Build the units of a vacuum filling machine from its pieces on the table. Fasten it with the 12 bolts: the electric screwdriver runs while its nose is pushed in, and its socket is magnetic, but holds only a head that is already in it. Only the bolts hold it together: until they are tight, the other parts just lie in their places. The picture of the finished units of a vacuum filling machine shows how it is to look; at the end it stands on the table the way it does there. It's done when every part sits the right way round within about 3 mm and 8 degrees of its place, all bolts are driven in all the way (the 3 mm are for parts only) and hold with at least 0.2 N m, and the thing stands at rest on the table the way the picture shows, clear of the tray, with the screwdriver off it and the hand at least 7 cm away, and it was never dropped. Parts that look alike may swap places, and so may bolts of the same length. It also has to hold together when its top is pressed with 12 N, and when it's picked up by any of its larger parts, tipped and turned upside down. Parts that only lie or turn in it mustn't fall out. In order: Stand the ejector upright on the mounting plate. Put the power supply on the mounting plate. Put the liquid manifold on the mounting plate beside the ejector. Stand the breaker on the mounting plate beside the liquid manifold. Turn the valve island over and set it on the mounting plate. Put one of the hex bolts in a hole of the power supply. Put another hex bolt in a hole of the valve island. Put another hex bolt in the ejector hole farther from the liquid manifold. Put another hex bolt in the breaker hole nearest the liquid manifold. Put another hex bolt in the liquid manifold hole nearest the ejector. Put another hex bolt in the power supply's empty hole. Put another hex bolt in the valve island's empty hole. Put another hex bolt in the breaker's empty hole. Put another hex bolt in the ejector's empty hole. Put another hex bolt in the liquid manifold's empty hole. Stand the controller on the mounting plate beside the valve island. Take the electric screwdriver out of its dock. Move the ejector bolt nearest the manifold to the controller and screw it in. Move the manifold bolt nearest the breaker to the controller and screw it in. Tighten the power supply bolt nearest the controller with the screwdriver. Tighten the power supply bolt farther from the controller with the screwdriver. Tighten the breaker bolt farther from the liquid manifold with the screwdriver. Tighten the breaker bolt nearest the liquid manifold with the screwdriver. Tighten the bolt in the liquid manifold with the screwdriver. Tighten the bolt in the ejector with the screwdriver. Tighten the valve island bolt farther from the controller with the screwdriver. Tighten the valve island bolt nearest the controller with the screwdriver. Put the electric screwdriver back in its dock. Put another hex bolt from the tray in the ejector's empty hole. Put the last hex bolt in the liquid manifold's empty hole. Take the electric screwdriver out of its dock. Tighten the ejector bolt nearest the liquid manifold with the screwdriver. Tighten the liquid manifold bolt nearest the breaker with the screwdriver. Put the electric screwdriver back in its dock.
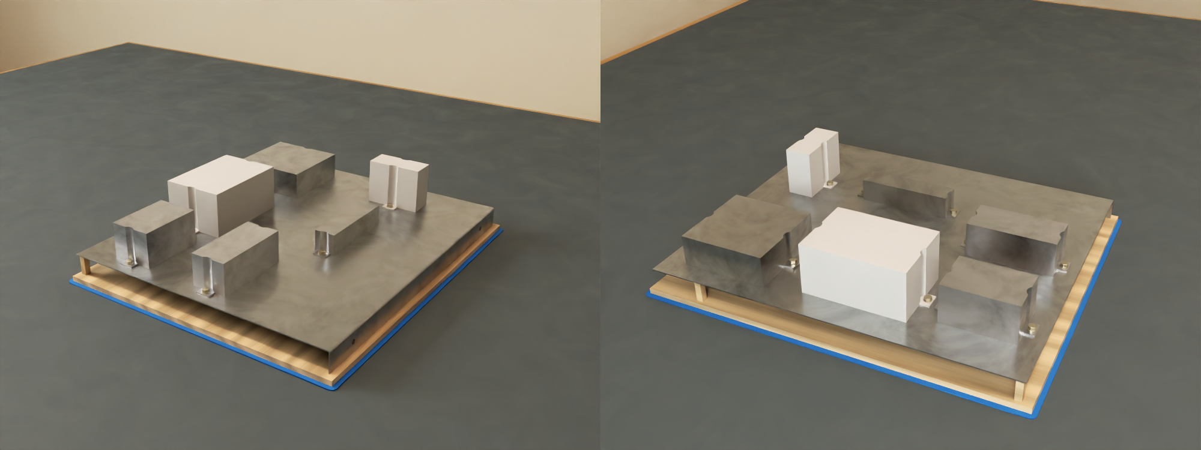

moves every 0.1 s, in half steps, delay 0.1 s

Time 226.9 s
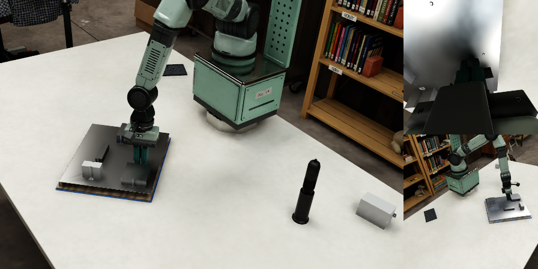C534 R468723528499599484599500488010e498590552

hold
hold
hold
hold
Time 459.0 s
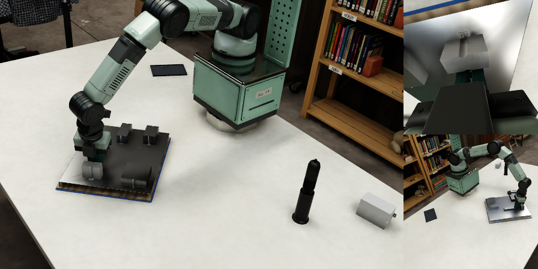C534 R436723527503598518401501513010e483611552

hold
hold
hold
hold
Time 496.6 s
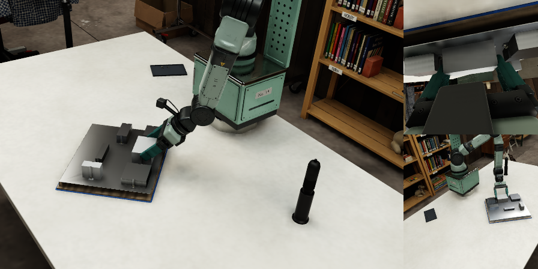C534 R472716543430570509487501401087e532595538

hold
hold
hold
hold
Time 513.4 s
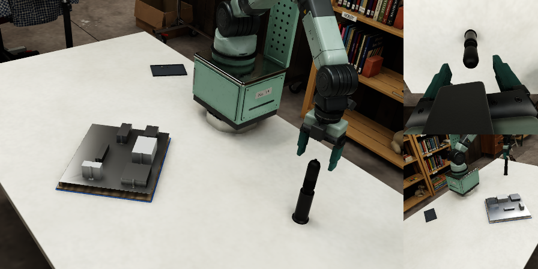C534 R586681489500600500424500565066e565578554

R498564500
R500562500500500500496
R500550500
R500536500500500500500
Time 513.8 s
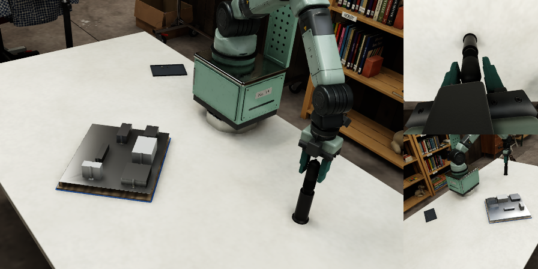C534 R586694489500600500424500564044e566585549

R500516500
R500506500
hold
hold
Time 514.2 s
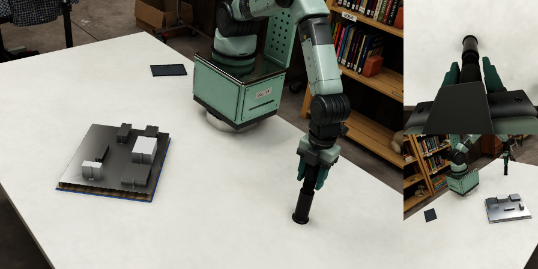C534 R586698489500600500423500564044e567586548

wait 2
R500504500
R500506500
R500506500
R500506500
R500506500
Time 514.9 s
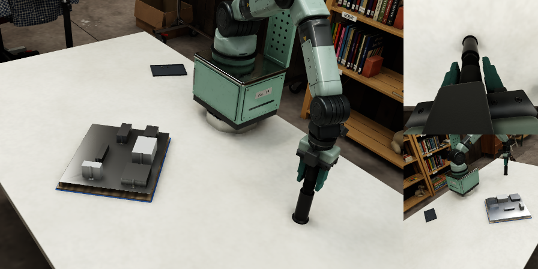C534 R586699489500600500423500564044e567586548

R500500500
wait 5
R500500500500500500460
R500500500500500500460
R500500500500500500460
R500500500500500500463
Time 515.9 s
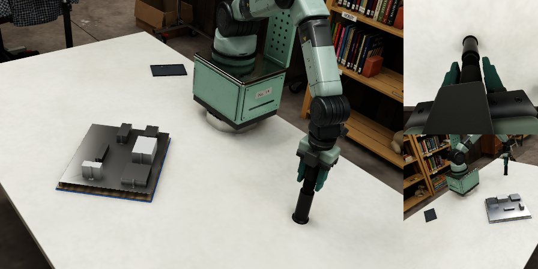C534 R586699489500600500423500564033e567587548

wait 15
R498496500
R498480500
R498458500
R502432498
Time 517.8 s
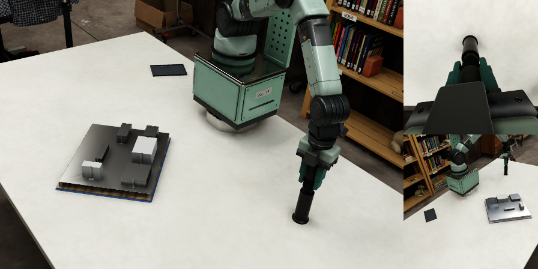C534 R586696489500600500423500564033e566584549

R502412498
R500402498
R496408501
R485416505500504500500
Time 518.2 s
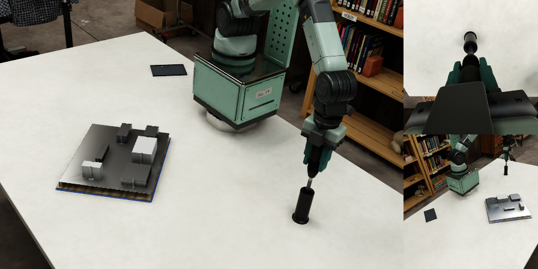C534 R586677489500600500423500564033e564575556

R466434510500506500500
R436468519500512500500
R410494527500518500500
R403504532500518500500
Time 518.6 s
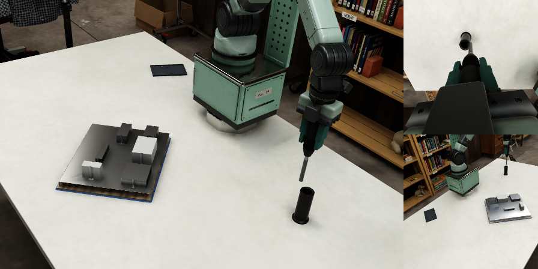C534 R575667492500600500428500570033e557567562

R401504534500518500500
R403506534500518500500
R404506536502520500500
R404508540502520500500
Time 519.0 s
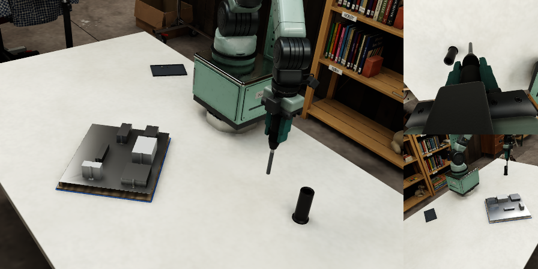C534 R554668500500600500439500579033e548561567

R405508542500520500500
R409508545500522500500
R411506547500522500500
R408506551500522500500
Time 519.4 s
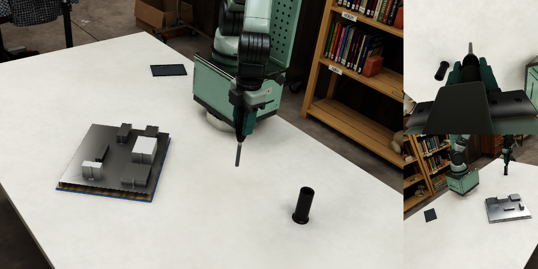C534 R533670510500600500452500588033e540558572

R410506551500522500500
R410508553500526500500
R412508552500526500500
R412510554502526502500
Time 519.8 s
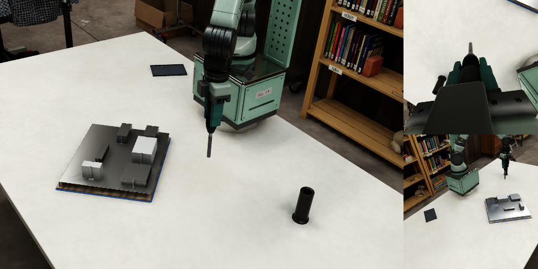C534 R514672521501600499469501595033e532555576

R412510554502526500500
R412510552500526500500
R410510551500526500500
R409508547500528500500
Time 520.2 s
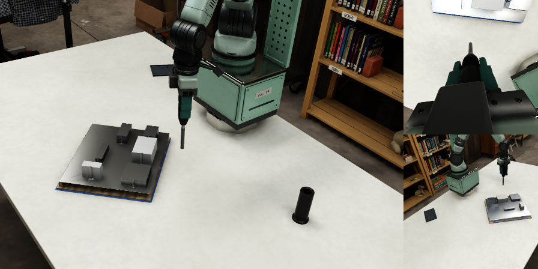C534 R495675533501600500488500599033e524555578

R405508546500528500500
R407510545500526502500
R407510545500524502500
R405510544500526500500
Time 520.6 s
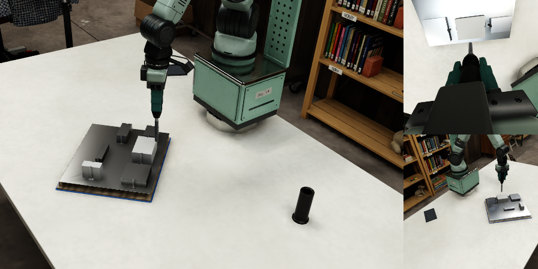C534 R474677543500600499509501600033e514558578

R407510545500526500500
R412510542502522500500
R423514535502518500500
R450528522500512500500
